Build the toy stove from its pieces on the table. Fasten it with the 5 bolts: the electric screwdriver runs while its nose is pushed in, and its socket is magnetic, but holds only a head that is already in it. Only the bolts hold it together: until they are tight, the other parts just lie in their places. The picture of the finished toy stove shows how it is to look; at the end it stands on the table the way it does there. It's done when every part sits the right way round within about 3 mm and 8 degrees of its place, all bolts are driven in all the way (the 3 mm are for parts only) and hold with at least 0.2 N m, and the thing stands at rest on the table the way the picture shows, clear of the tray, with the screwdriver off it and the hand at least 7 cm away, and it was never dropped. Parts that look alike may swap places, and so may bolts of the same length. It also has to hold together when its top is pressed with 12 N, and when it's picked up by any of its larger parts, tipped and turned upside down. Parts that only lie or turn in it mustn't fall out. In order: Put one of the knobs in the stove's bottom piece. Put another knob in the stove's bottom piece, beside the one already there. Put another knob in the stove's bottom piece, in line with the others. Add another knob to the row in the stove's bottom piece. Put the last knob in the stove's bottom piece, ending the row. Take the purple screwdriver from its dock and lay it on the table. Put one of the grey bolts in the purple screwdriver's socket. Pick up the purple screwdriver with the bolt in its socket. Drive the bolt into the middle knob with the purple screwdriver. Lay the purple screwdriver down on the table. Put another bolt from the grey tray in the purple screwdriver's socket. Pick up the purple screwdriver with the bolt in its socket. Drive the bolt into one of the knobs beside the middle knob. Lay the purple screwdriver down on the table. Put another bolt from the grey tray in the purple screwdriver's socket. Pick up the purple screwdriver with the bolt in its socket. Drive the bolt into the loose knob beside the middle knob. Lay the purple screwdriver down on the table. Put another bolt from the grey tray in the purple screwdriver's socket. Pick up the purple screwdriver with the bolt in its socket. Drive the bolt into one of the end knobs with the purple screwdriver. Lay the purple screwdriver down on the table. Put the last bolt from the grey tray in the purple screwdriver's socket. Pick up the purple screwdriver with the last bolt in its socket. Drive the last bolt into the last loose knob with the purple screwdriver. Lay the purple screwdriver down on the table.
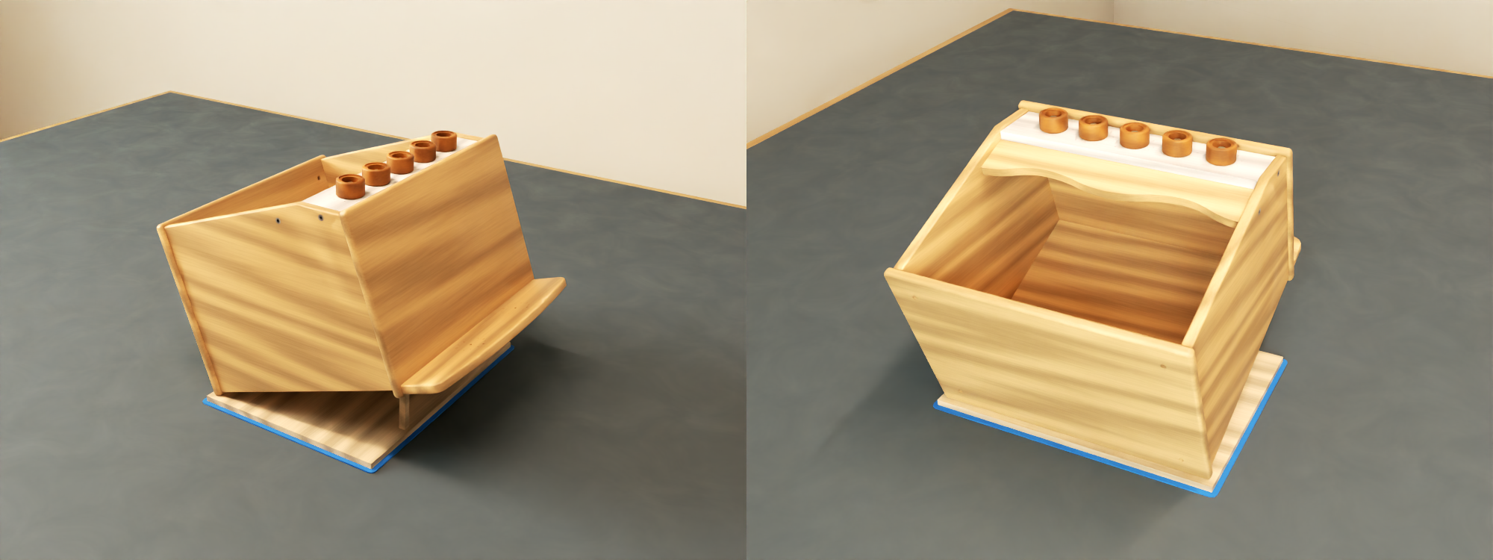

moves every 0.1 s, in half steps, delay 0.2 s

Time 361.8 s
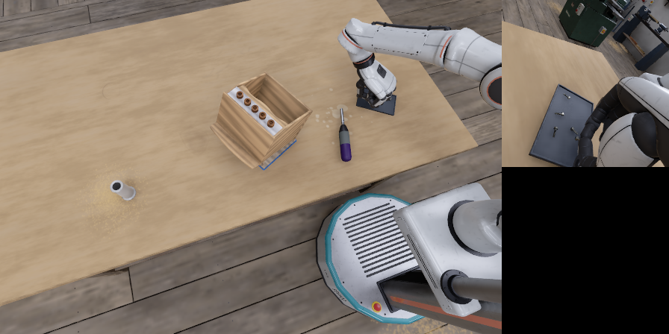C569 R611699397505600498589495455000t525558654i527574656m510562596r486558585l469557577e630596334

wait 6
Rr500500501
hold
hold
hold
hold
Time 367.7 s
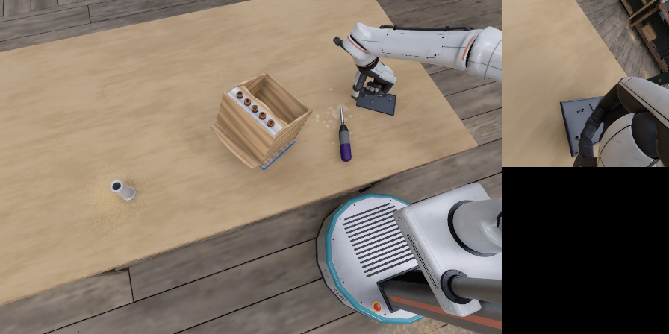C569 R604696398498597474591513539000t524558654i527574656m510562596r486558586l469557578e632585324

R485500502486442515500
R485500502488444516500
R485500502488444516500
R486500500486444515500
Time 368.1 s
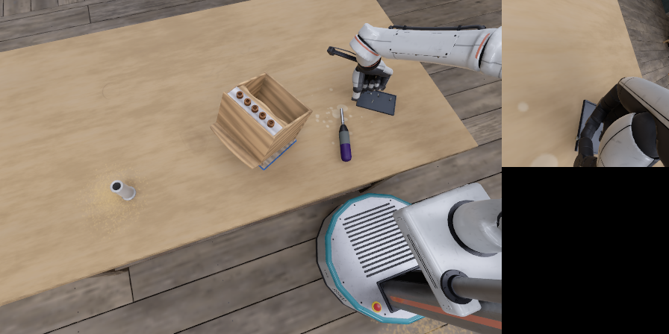C569 R600696398505592461559528575000t524558654i527574656m510562596r486558586l469557578e635582321

R484500499486444515500
R484500499486444515500
R484500499486444515500
R484500499486446515500
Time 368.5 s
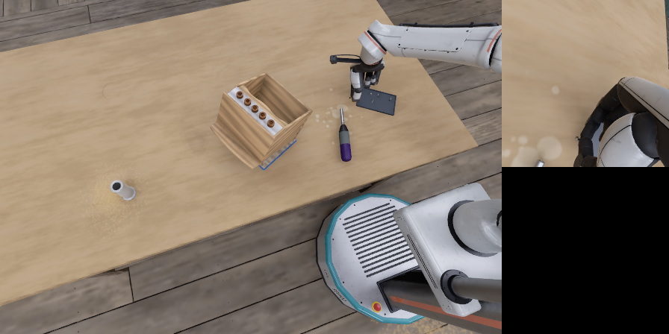C569 R596697398515588455519542589000t524558654i527574656m510562596r486558586l469557578e638580321

R484500499486446515500
R485502498488448516500
R485502498486448515500
R483502497484446514500
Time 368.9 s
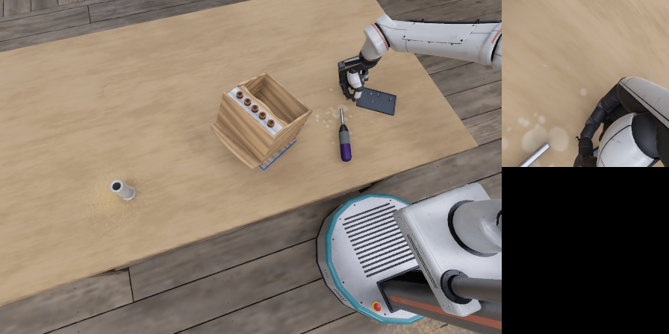C569 R593697398527585454477552582000t524558654i527574656m510562596r486558586l469557578e639580323

R484502495483446515500
R484502492483444515500
R484504492483444515500
R481504493483446515500
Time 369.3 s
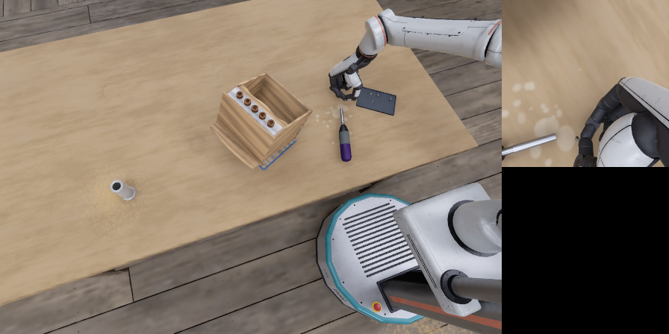C569 R590698398537583457446556563000t524558654i527574656m510562596r486558586l469557578e638584327

R485504490484450514500
R486504489485454512500
R490506486489466510500
R492508486492480505500
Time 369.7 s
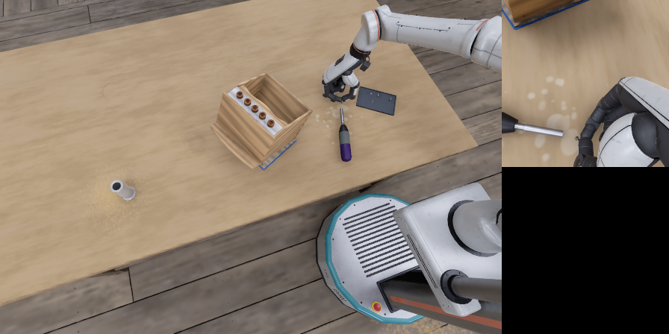C569 R586699397546582467419554522000t524558654i527574656m510562596r486558586l469557578e636589332

R497506486495490504500i500498500
hold
R501498498
hold
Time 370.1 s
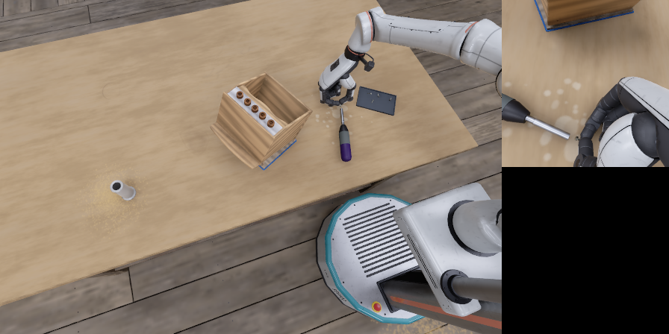C569 R584701394548583472414551503000t524558654i527574656m510562596r486558586l469557578e635592333

Ri500497499
hold
hold
hold
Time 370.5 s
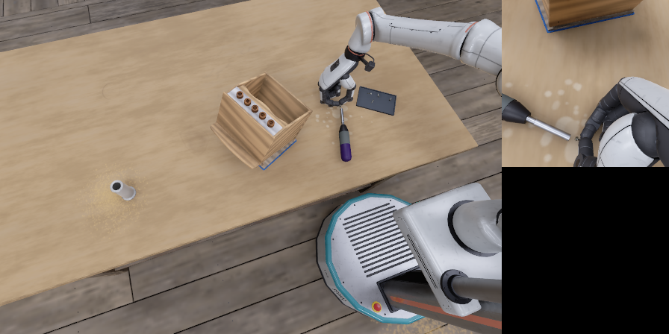C569 R584701394548583471414551503000t524558654i527574656m510562596r486558586l469557578e635592334

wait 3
R505498496
R506496494
R505496492
R503498492
R503500492
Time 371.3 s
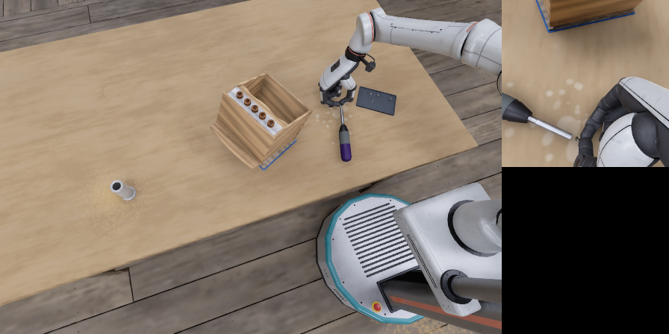C569 R584701394548583471414551503000t524558655i527574657m510562596r486558586l469557578e635592333

R503498492
hold
R500498496
hold
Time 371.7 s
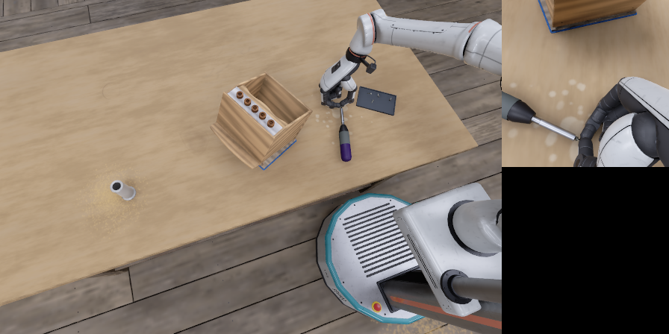C569 R585701392548583471414551503000t524558655i527574657m510562596r486558586l469557578e635591332

R502500497
R502500497
R502500497
R502500497
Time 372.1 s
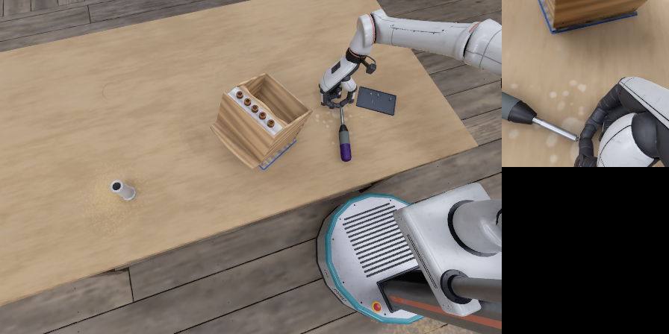C569 R584701392548583471414551503000t524558654i527574657m510562596r486558586l469557578e635591332

hold
R501500498
hold
R502498497510500499500t501505497
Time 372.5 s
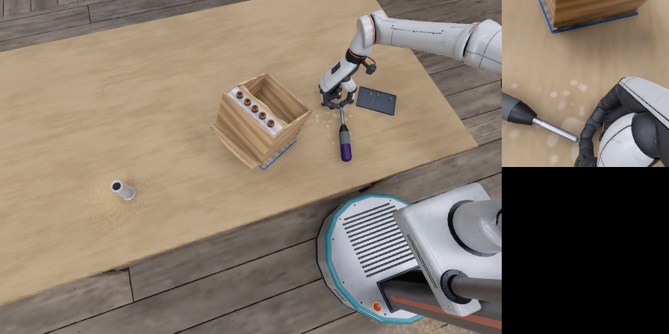C569 R584701392548583471414551503000t523558654i527574657m510562596r486558586l469557578e635591332

R503496495520500498500
R502494494527500498500
R500494496529500499500
R502494497520500506500
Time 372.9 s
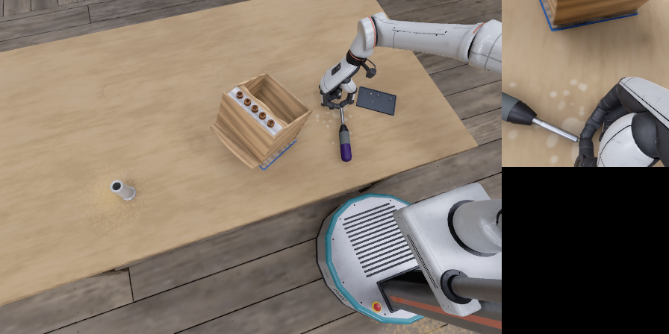C569 R585701391548584477414551507000t523558654i527574657m510562596r486558586l469557578e636587329

R504494498509500513500
R506496499504502524500
R508496498502504534500
R511496497501506540500
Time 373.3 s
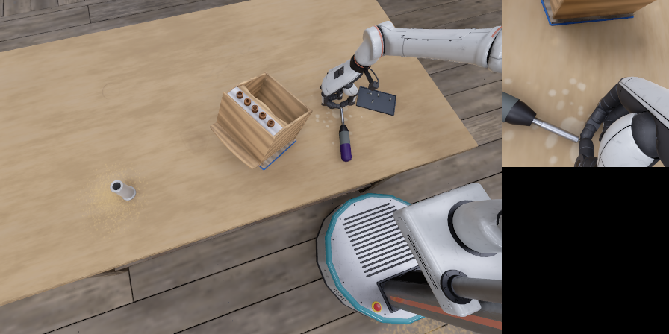C569 R585701391546588488413547514000t523558654i527574657m510562596r486558586l469557578e638581323

R508498498501506540500
R508498498502506542500
R510498499501508543500
R511500497501508543500t502505497
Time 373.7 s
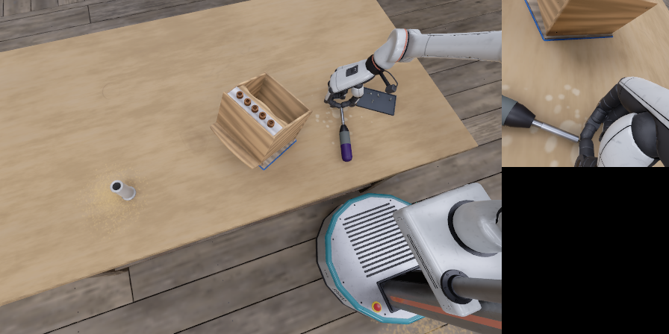C569 R585700391519597488404521517000t523558654i527574657m510562596r486558586l469557578e647576321

R508500498501506543500
R508500498501506543500
R508502498501506543500
R507502497501506540500
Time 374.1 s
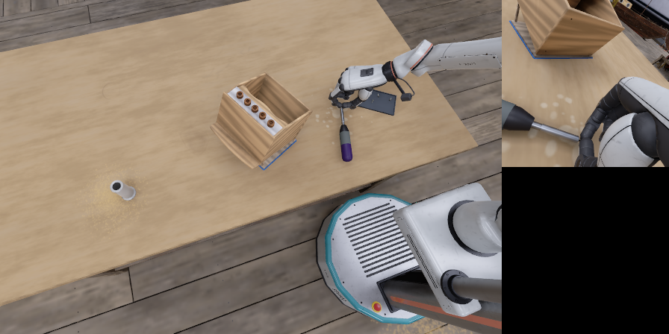C569 R587701390488599489403490522000t523558654i527574657m510562596r486558586l469557578e653575322

R506502499501506536500
R503500499505502515500
R498498499510498488500
R493496496508496469500
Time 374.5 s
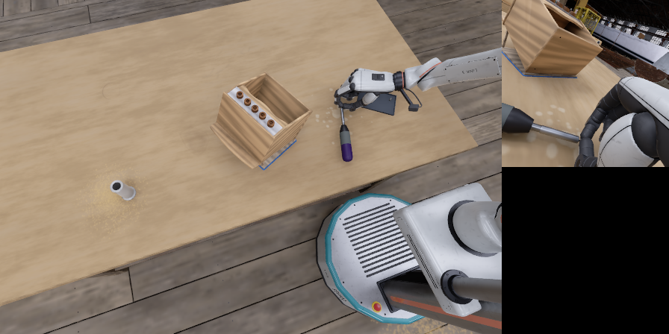C569 R588701390460591492411463526000t523558654i527574657m510562596r486558586l469557578e657579329

R493496496503496462500
R495496497501496458500
R494494498501498458500t502504498
R494496498501498458500
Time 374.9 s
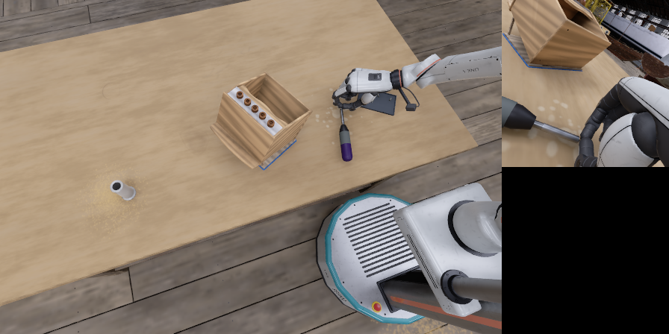C569 R587701390476597495405478522000t523559654i527574657m510562596r486558586l469557578e655575323

R494496498501496458500
R494498498501496458500
R494498498502498459500
R495498497501498461500
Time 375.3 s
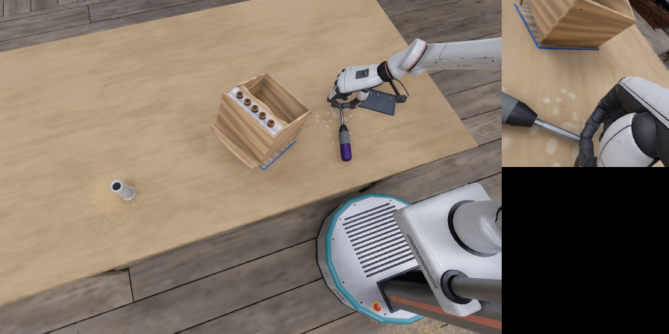C569 R586701390507600495402508520000t524559654i527574657m510562596r486558586l469557578e650573318

R495498497500496462500
R498500499500498474500
hold
R503498499502500497500
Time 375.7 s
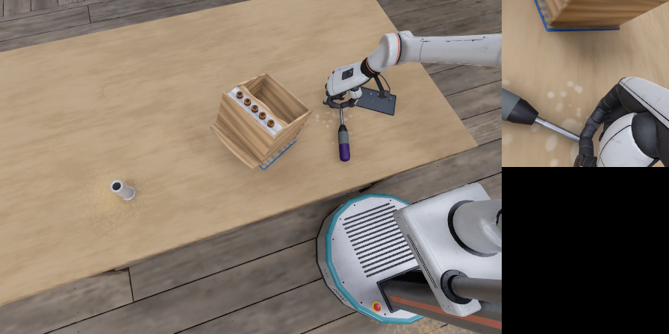C569 R585700390535593495408535518000t524559654i527574657m510562596r486558586l469557578e643576318

hold
hold
hold
hold
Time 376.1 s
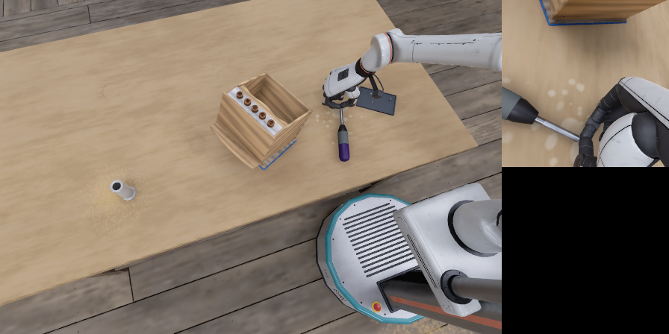C569 R585700390540591496410540519000t524559654i527574657m510562596r486558586l469557578e641576318

hold
R503498502
R503496507
R503498511
R503498511
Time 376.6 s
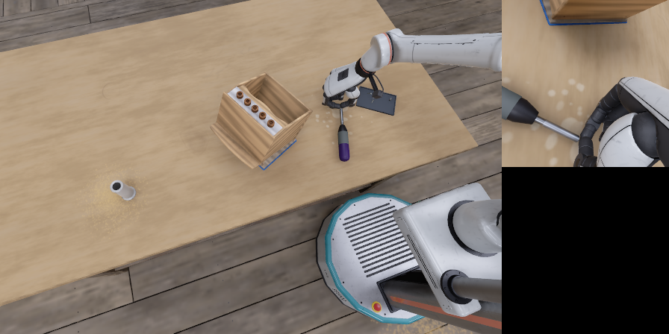C569 R585700390540591496410540519000t525559654i527574657m510562596r486558586l469557578e641577318

R503498514
R505490515500500507500t500502499i501497498
R505482518500500514500t500503499i501496498r500501499
R509468515501500522500t500504499m500501499r500501498l501500499
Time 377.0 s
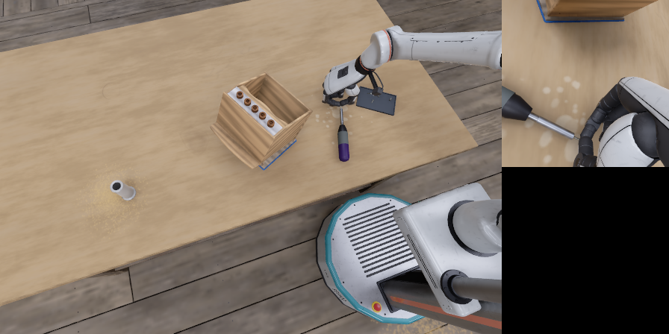C569 R585700393540591496410540519000t525560654i527574657m510562596r486558586l469557578e641578320

R509458513501500524500t500504498i501495497m500501498r499501497l501501498
R508448510501500524500t501505498i501494497m500501497r499501497l500501497
R508446505501500522500m500500497
R506464502500500514500m500500497r500501498
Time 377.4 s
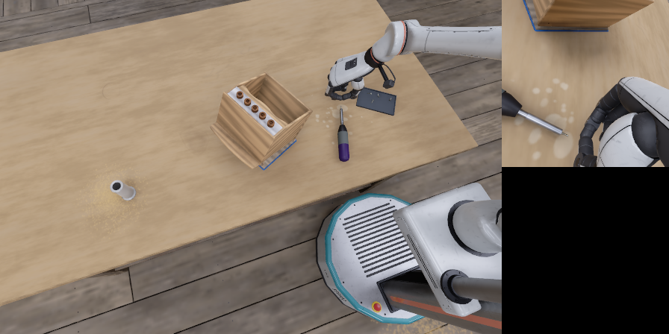C569 R586694397527596497406527518000t525560654i527573657m510563595r486559584l470558576e646575319

R503484499i501495497l501500499
hold
Rt500505498
Rm500500501
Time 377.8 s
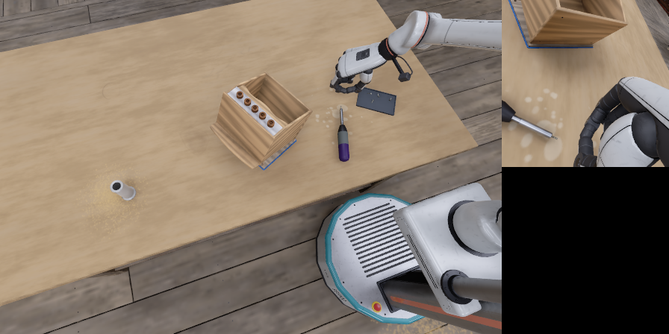C569 R587687397517599498403517518000t525560654i527573657m510563591r486560582l469558574e650572316

hold
hold
hold
Rl500500501
hold
hold
Rl501500500
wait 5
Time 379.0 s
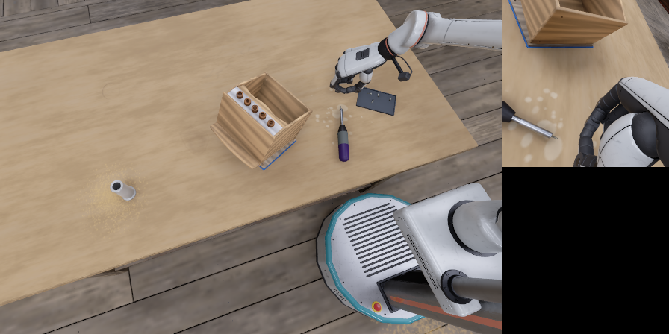C569 R587687398517599497403517518000t525560654i527573657m510563592r486560582l469558574e650572316

hold
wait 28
Rt500503500i500498501m499500502
Rt500490511i497514514m499496514r500496505l501499501
Rt492464522i496541523m498505549r500494536l503492518
